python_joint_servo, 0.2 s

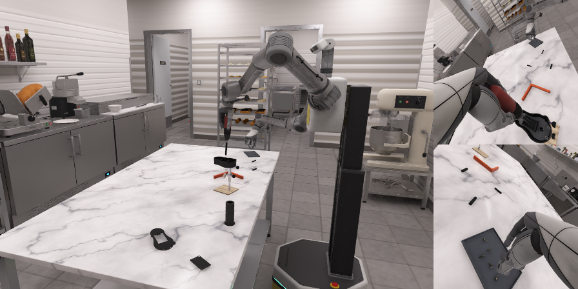R joints 10 45 6 80 76 -81 -64, 538 -537 812, 0 0 -100, 57 82 0, 3, tips 17 37 122, 19 65 124, 7 47 80, -11 43 72. L joints -56 141 51 123 121 -22 -13, 540 217 1121, 0 0 -100, -50 87 0, 29, tips 15 -28 134, 20 -74 135, 6 -72 135, -11 -68 131. Torso joints 802. Base. Camera 140 1751 1424, 28 -93 -24, -96 -29 0
right.servo_j([0.181, 0.789, 0.111, 1.403, 1.332, -1.405, -1.121])
right.gripper.move(0.003)
right.move_thumb(0.017, 0.037, 0.122)
right.move_index(0.019, 0.065, 0.124)
right.move_middle(0.007, 0.047, 0.080)
right.move_ring(-0.011, 0.043, 0.072)
left.servo_j([-0.970, 2.457, 0.892, 2.147, 2.107, -0.377, -0.234])
left.gripper.move(0.029)
left.move_thumb(0.015, -0.028, 0.134)
left.move_index(0.020, -0.074, 0.135)
left.move_middle(0.006, -0.072, 0.135)
left.move_ring(-0.011, -0.068, 0.131)
torso.move(0.802)
base.move(0.000, 0.000, 0.000)

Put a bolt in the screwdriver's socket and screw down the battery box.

right.servo_j([0.140, 0.785, 0.147, 1.418, 1.303, -1.356, -1.050])
right.move_thumb(0.017, 0.036, 0.122)
left.servo_j([-0.970, 2.457, 0.894, 2.144, 2.109, -0.380, -0.235])
left.gripper.move(0.013)
left.move_thumb(0.015, -0.070, 0.116)
left.move_index(0.021, -0.043, 0.122)
left.move_middle(0.007, -0.060, 0.130)
